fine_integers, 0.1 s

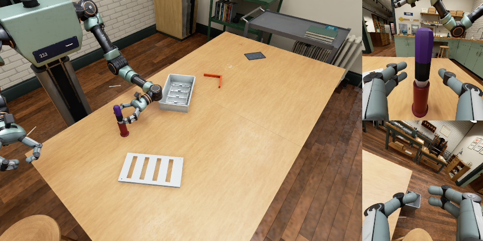R 701 -400 364, 92 -14 -36, 6 -87 49, 20, tips 0 -19 129, 12 18 131, -12 18 131. L 533 20 129, -8 -99 -7, -100 8 0, 64, tips 0 41 145, 12 -40 147, -12 -40 146. Base. Camera 1255 -349 877, -45 52 -72, 76 65 -1
70098,-40024,36370,22662,4575,14908,1952,0,-1908,12902,1151,1757,13078,-1152,1751,13080,53322,2014,12882,12064,-12990,11150,6359,0,4093,14545,1152,-3969,14652,-1152,-3982,14619,0,0,0

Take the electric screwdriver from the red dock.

70091,-40054,36366,22661,4573,14909,1947,0,-1842,12901,1151,1725,13073,-1152,1721,13075,53353,1694,12763,11962,-12924,11235,6421,0,4123,14546,1151,-3986,14655,-1152,-4020,14622,0,19,0
